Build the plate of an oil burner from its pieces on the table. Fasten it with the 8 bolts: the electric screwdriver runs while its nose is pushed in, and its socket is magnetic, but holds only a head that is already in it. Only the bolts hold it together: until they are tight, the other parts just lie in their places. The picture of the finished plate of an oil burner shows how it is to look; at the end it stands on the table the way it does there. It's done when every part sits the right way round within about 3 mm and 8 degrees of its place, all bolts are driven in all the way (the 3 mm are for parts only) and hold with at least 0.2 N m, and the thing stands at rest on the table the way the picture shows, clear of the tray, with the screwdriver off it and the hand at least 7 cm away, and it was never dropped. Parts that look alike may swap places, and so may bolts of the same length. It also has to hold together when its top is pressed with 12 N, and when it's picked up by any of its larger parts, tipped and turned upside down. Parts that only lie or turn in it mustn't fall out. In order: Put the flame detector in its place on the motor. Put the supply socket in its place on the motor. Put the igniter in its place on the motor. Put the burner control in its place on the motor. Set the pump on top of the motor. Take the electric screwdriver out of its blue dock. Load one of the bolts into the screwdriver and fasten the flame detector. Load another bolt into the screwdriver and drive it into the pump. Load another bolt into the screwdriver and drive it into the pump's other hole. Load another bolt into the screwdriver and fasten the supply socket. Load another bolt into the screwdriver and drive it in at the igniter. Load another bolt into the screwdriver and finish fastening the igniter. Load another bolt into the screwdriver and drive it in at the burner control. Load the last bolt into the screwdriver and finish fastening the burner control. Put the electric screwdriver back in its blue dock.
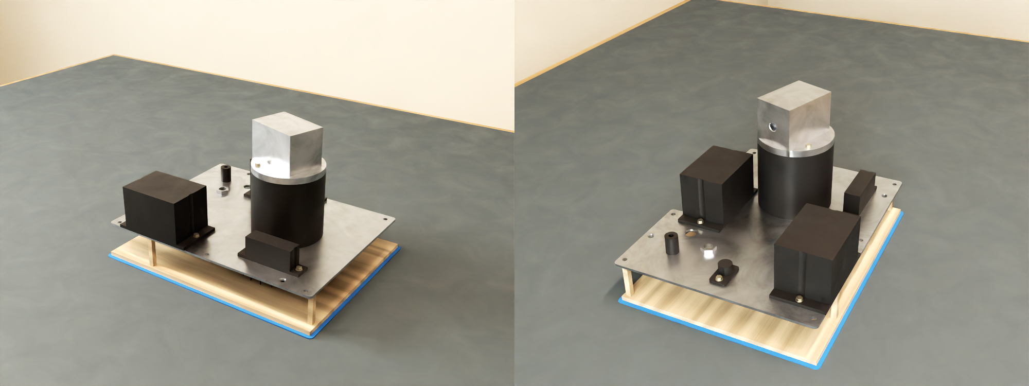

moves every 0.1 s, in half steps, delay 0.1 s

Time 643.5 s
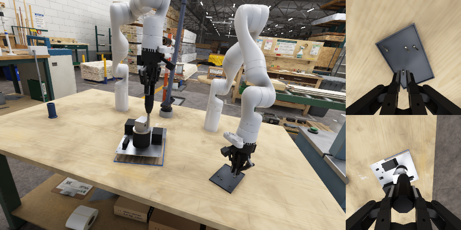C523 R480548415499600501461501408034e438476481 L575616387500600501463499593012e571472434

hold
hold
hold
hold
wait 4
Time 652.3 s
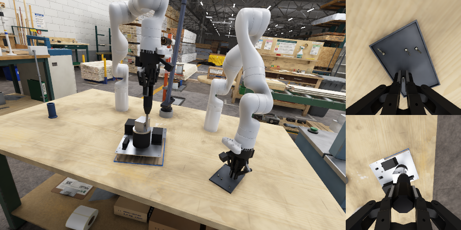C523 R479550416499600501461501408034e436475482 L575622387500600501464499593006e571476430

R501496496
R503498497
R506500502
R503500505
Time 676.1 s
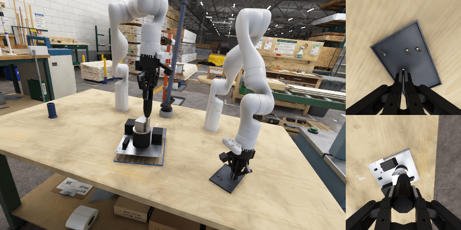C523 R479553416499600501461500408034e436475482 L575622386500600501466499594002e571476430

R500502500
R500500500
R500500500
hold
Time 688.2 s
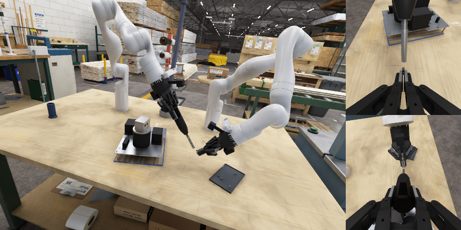C523 R510570412554583484463507407034e419474481 L539607403431569523530499595002e617489428

hold
hold
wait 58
R501498498
R504498498
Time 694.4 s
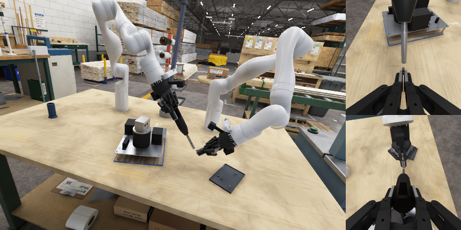C523 R510570412554583484463507407034e419474481 L539607403431569523530499595002e617489428

R505500497
R508500496
R509500495
R508500496
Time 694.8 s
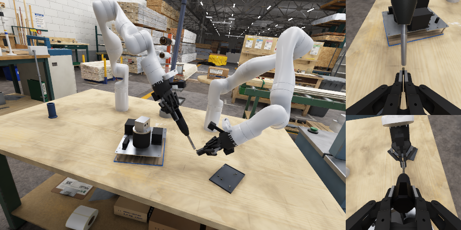C523 R512571411554583484463507407034e420475480 L539607403431569523530499595002e617489428

L500498500
hold
R502498501
R503500500
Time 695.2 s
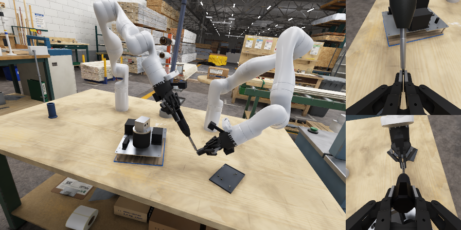C523 R512571411554583484463507407034e420475479 L539606403431569523530499595002e617489429

hold
R502500501
hold
R500500503
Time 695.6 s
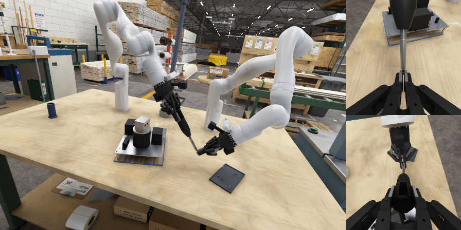C523 R513571411554583484463507407034e420475480 L539606403431569523530499595002e617489429

R499500502
R498500499
R498500496
R499500494
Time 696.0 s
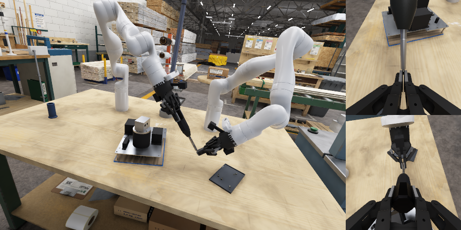C523 R513571411554583484463507407034e420475479 L539606403431569523530499595002e617489429

R501498496
R504498498
R504498501
R503498503
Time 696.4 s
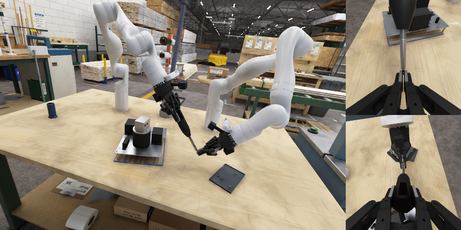C523 R513571411554583485463507407034e421476479 L539606403431569522530499595002e617489429

R502500504
R500500503
R499502502
hold
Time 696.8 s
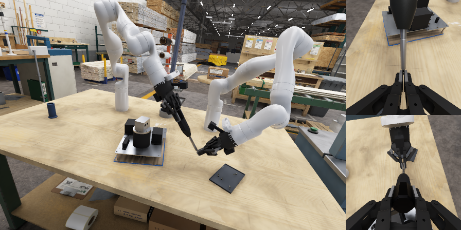C523 R513571411554583484463506407034e421475480 L539606403431569523530499595002e617489429

R501500498504504498500
R501500498515522494500
R502500501526538490500
R502500501529546490500
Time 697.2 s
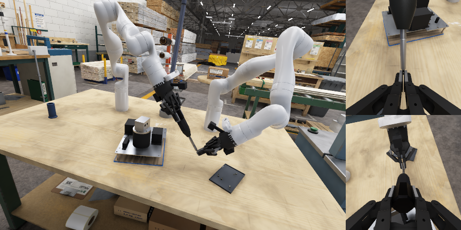C523 R513571411555582485453515413034e421475480 L539606403431569523530499595002e617489429

R503498500532548492500
R503498500533548491500
R500500500532548490500
R502502501530548488500
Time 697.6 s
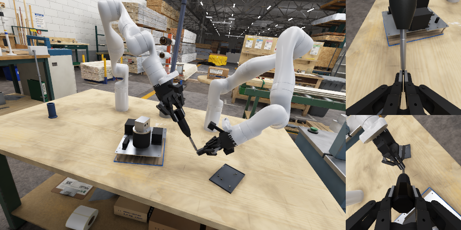C523 R512572411555582485428537441034e425473482 L539606403431569522530499595002e617489429

R503498500533546491500 L499498502
R503498500532546490500
R502498501529546490500
R502498501530546491500
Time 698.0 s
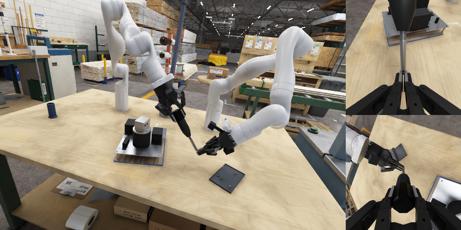C523 R512572411556581484417553480034e428472484 L539606403431569523530499595002e617489429

R500498500533546491500
R500498500532548490500
R500498500528542491500
R503500500517524495500
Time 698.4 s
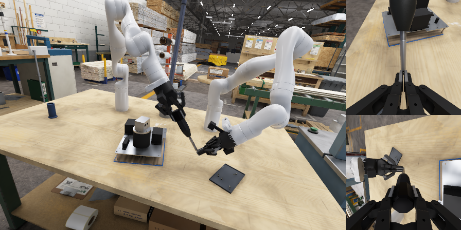C523 R512572412556581484422558523034e432471486 L539606403431569523530499595002e617489429

hold
hold
hold
hold
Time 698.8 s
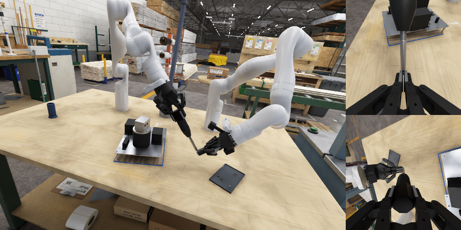C523 R513572412556581484424558531034e432471486 L539606403431569523530499595001e617489429

R500498500
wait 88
L500502500500500500514
L500502500500500500503
R499498502 L500500500
R493488502 L507492498
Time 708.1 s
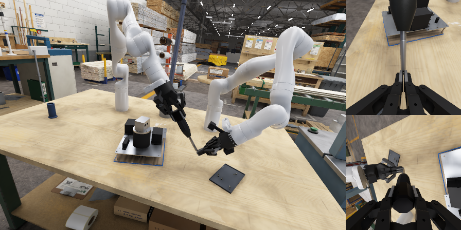C523 R513572412556582484424558530034e433471486 L539607403431569523530499595013e617489429

R485478503 L518484494
R470470502500502503500 L526478490503494497500
R453470501504500508500 L529478490511488493500
R431472496506500518500 L528484491516482490500
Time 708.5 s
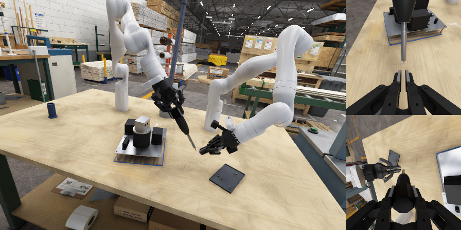C523 R508568413554583485423556531034e431469489 L543603402432570522527496596008e617486432

R411476490508500525500 L521492494521478486500
R402482488510500529500 L514498496523476485500
R396486485510500532500 L513500497521474484500
R396488485511500534500 L513504497520474485500
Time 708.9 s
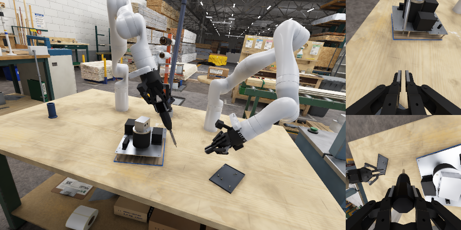C523 R489563411537592490414538534034e432469489 L547601400435573521509480597008e611482433

R399490485511500534500 L510504498520474485500
R406492486509500530500 L513504497520472485500
R415496488509500528500 L510502498520472485500
R428502491507500523500 L510504498520472485500
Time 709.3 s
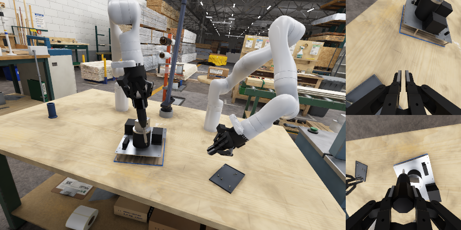C523 R468561408515599498408515536034e434473485 L550602400439577520486465593008e606479434

R441508493506498518500 L510504498520472485500
R460520499504498514500 L513504497518472484500
R476528501504500508500 L510504498517472485500
R492528504502500504500 L508504499518470487500e466488501
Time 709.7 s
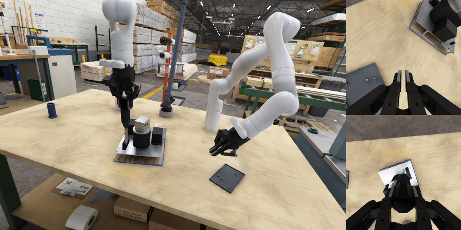C523 R456564407503600502407502536034e435475482 L552603399444581519463455581008e600476434

R496520502 L513504497517470485500
R500508500 L511502496517470485500
R500500500 L511504496517470485500
L510504498516470487500
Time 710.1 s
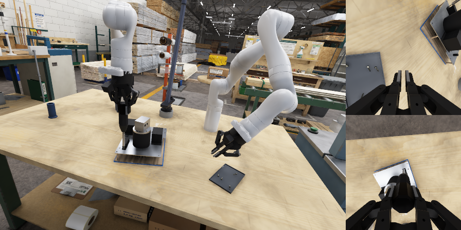C523 R456568407502600502407501536034e435475481 L555604398448584517441450563008e593474434

L510504498514470486500
L511504496514468486500
L511502496514468486500
L513504497514468486500
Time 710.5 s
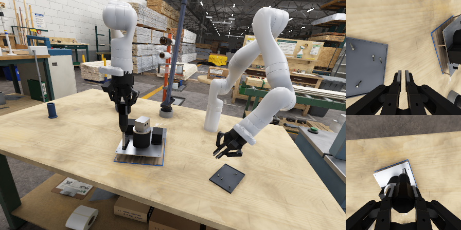C523 R456568407502600502407501536034e435475481 L557605397453587515423451541008e588473435

L510504498513470487500
L511504496513468487500
L510502498513468487500
L510502498513468487500
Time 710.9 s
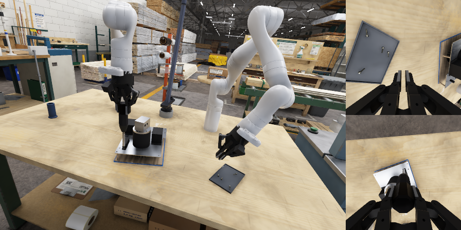C523 R456568407502600502407501536034e435475481 L560606397458590513412456516008e583472435

L511502496513468487500
L511504496510466488500
L513504497510466488500
L510504498510466488500
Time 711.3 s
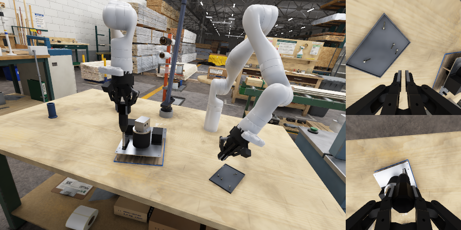C523 R456568407502600502407501536034e435475481 L563607396463592511407464489008e578471436

L511504496510466488500
L510504498510468488500
L511504499509468489500
L511504499509466489500
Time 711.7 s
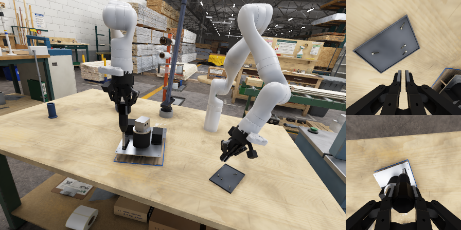C523 R456568407502600502407501536034e435475481 L565608396468594510411474464008e573471436

L513504497509464489500
L509504495507466488500
L510504498507466488500
L510502498506466489500
